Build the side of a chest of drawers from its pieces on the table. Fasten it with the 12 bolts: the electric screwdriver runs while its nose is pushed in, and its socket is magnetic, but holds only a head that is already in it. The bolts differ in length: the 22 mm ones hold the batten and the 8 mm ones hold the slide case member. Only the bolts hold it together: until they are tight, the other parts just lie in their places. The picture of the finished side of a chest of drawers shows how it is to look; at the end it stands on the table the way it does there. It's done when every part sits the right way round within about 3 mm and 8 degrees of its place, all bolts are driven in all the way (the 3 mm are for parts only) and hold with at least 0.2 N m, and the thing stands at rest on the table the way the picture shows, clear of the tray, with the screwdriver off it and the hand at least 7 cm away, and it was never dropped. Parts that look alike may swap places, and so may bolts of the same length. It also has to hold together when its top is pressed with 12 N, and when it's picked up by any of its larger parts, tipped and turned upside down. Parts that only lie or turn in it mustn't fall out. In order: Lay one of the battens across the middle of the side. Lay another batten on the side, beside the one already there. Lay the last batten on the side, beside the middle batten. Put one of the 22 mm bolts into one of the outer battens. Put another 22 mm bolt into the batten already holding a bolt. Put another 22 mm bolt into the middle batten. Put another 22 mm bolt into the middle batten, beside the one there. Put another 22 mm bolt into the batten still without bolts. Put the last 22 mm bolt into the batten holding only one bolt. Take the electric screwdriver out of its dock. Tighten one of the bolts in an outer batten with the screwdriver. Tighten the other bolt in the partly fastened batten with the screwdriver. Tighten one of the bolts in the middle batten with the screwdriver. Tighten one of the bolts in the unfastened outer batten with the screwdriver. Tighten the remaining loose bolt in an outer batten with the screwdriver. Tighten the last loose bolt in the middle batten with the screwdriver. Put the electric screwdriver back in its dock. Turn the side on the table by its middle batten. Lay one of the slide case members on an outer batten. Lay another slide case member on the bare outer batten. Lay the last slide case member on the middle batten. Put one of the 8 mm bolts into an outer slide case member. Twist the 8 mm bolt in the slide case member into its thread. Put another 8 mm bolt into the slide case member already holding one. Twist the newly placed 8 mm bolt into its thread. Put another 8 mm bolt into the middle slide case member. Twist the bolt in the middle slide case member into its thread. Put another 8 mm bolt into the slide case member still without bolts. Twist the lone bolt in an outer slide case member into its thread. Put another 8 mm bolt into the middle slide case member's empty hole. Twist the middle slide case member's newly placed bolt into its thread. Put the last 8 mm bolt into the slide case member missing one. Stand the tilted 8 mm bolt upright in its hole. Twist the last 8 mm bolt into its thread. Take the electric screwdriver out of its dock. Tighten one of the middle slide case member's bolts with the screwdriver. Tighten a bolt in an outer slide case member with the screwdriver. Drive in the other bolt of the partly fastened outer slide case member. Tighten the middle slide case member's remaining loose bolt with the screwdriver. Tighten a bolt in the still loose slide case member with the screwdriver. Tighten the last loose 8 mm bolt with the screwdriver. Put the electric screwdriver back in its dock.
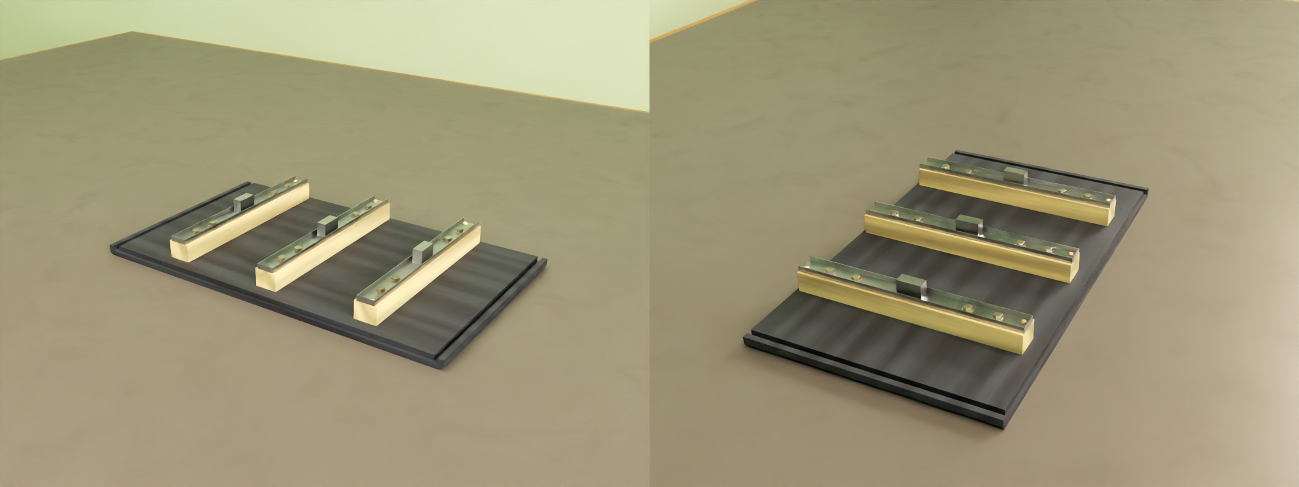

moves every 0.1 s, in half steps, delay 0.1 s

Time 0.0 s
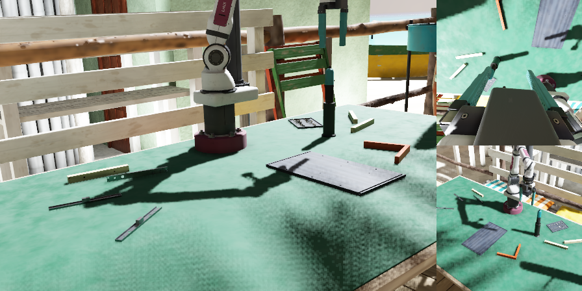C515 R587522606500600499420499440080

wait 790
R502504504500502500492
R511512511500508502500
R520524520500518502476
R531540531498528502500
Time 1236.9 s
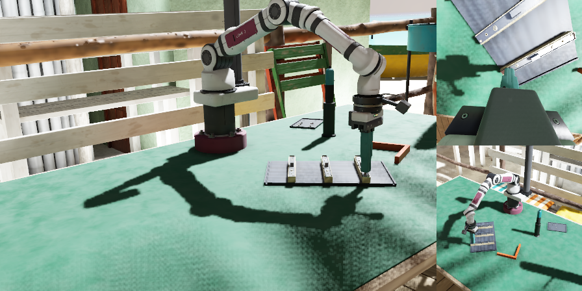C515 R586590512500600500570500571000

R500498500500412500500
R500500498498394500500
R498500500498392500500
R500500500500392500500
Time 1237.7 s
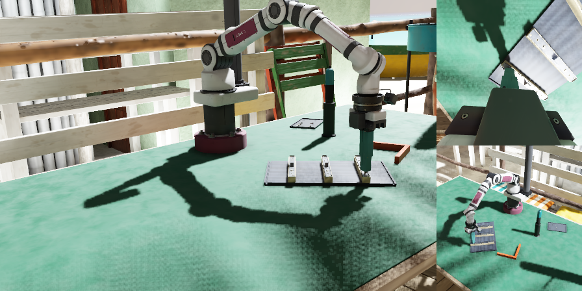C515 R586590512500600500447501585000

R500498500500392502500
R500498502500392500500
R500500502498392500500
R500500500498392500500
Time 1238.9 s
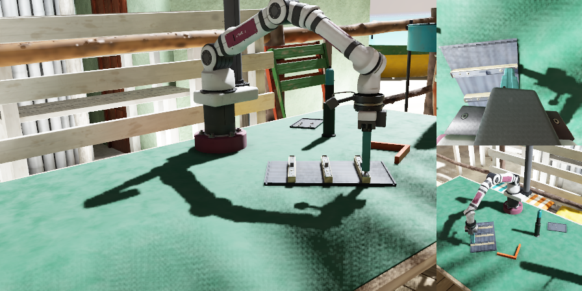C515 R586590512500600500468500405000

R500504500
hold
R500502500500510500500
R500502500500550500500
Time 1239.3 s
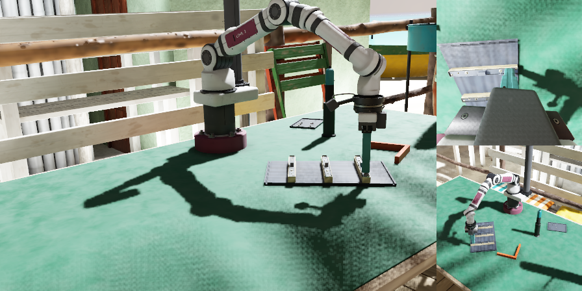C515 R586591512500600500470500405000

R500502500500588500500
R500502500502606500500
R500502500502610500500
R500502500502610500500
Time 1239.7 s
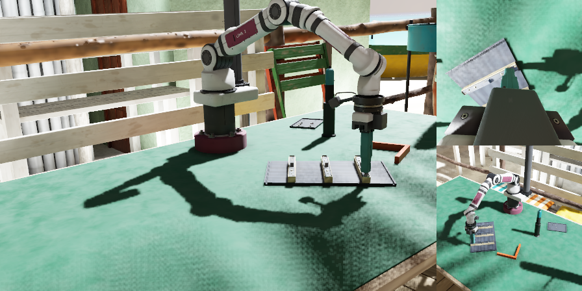C515 R586591512500600500425500433000

R500502502500610500500
R500502502500608500500
R500502502502608498500
R500502500502610498500
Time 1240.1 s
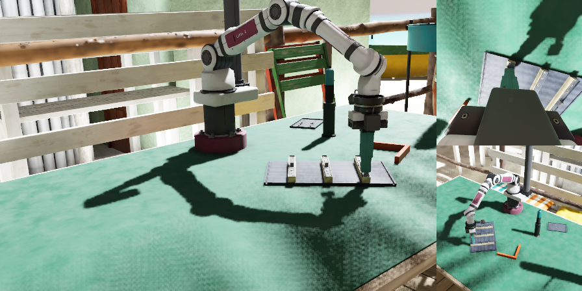C515 R586591512499600499400499498000

R500502500502610500500
R500502500500610500500
R500502500500608500500
R500502500502608498500
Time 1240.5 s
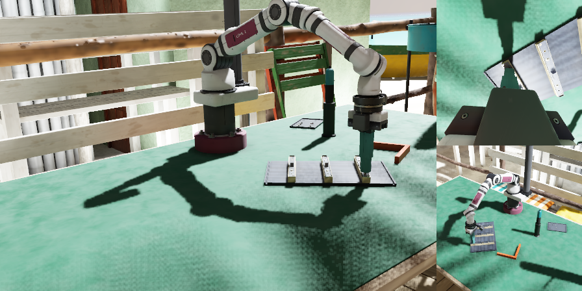C515 R586591512500600500436500577000

R500502502502608498500
R500502502500610500500
R500502500500610500500
R500502500502608500500
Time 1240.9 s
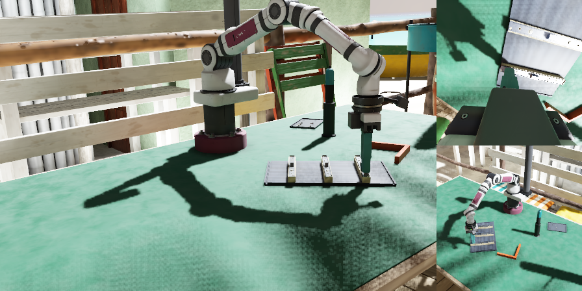C515 R586591512500600500511500599000

R498502500502598500500
R498504500500560500500
hold
hold
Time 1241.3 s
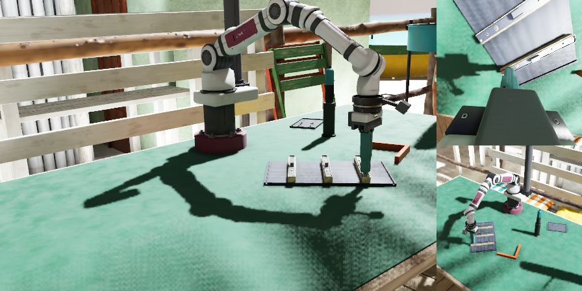C515 R585591512500600500568500573000

hold
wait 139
R500502500
R500498500
R500492500
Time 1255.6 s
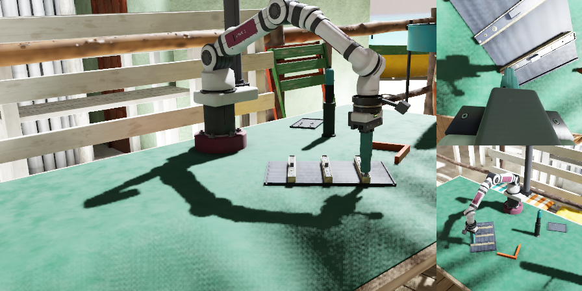C515 R585591512500600500571500571000

R500480500
R502470502500498500514
R512466515500478500507
R526470533500454500509
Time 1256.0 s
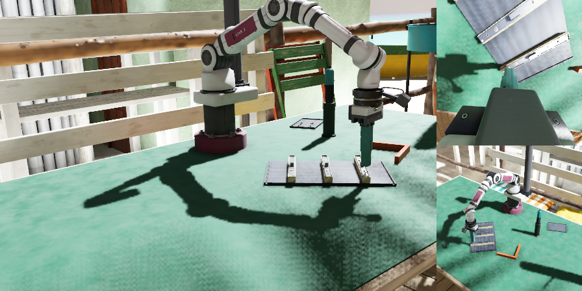C515 R586586513500600500569500573000

R540478556502430500500
R550486573502412500507
R553490583500404498500
R553492585502400498500
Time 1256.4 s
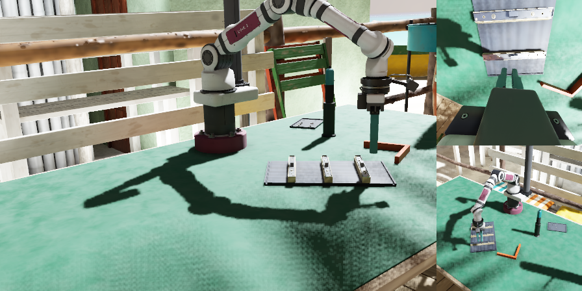C515 R595582525500600500520500598011

R551492585502400498500
R547492585502400498500
R543494586502400498500
R538496588502400498500
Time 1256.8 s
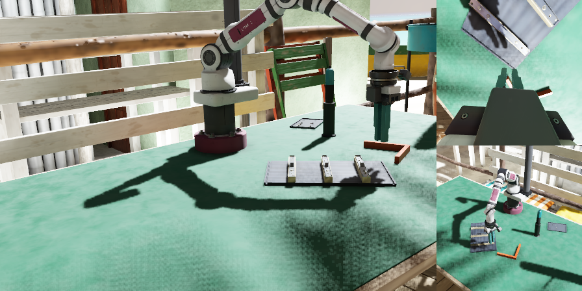C515 R604580541501600501457500590011

R532496591502402498500
R530494593502402496500
R526496592502400496500
R520498588502400498500
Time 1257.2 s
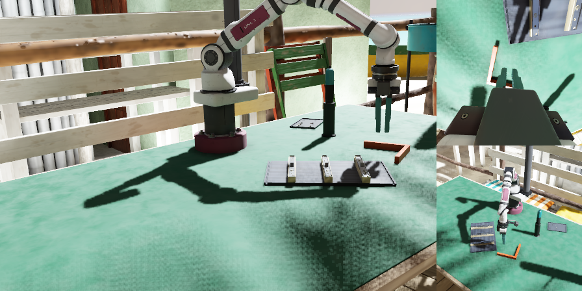C515 R612579563502600502404501529011

R518498589502400498500
R516500591502402498500
R510502593502402496500
R506502592504402496500
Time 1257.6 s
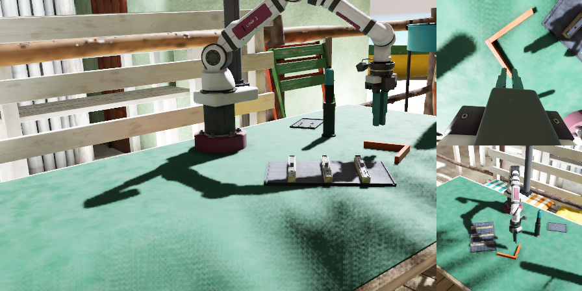C515 R616579582501600503410502457011

R504500592504400498500
R502500592502400498500
R498502591502402496500
R493504589504402496500
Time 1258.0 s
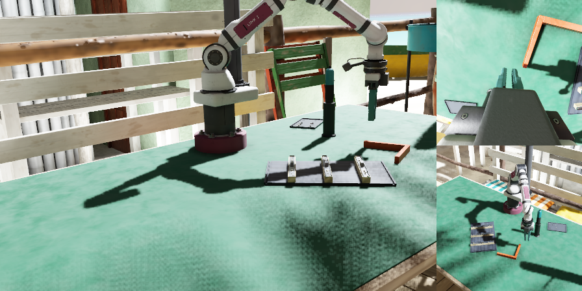C515 R616579602500600505462504407011

R487506588504402498500
R483506586504400498500
R481508585504400496500
R481510585506400495500
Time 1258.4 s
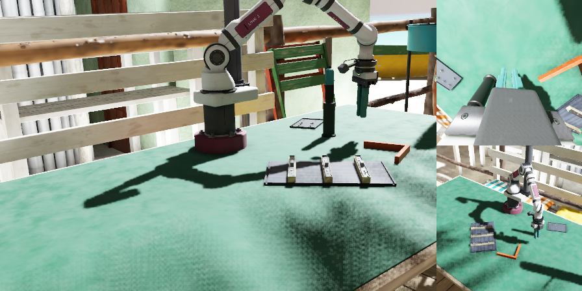C515 R614580618498600506526506404011

R477510583506402497500
R473510581504402498500
R468512580506402497500
R466514578506400497500
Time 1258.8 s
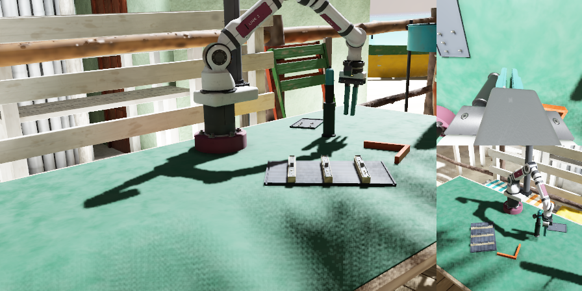C515 R608583638495600506589507454011

R462516576508400497500
R460516573508402497500
R457514569508402497500
R455514567508402497500
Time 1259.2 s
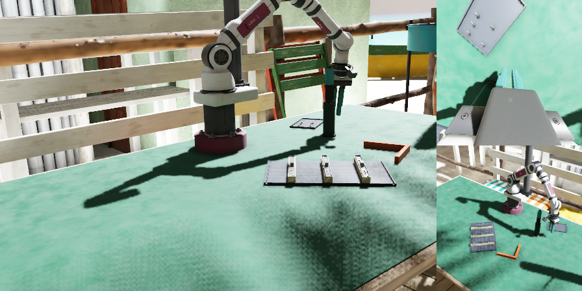C515 R600586654492600506596506526011

R453514567508402499500
R453514565508406499500
R460518555508420499500
R468522540508438501500
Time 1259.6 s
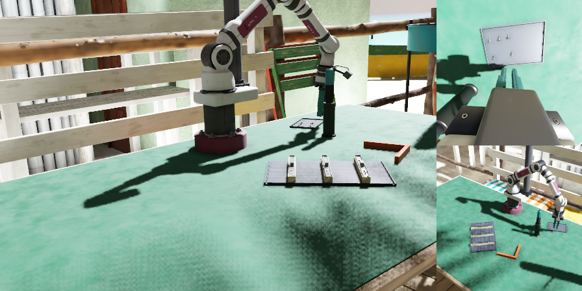C515 R590589668490599504556502583011

R480526522506464501500
R493530509
R498522502
hold
